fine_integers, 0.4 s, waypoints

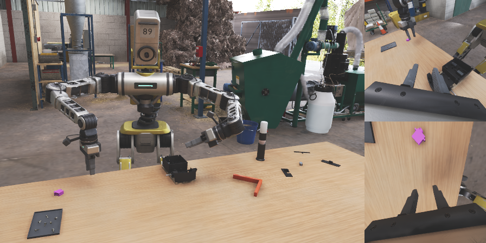R 505 -237 83, -1 0 -100, -90 -44 1, 38. L 512 177 187, -21 -86 -46, -85 40 -34, 36. Base. Camera 1709 -30 643, -95 14 -28, 13 99 3
50514,-23728,8340,26652,-16577,-113,3787,51231,17716,18748,10008,-19914,10249,3616,0,0,0

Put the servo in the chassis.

53490,-29656,8153,21029,-23227,-111,3787,51307,17704,18744,10104,-19844,10221,3616,-1,11,3
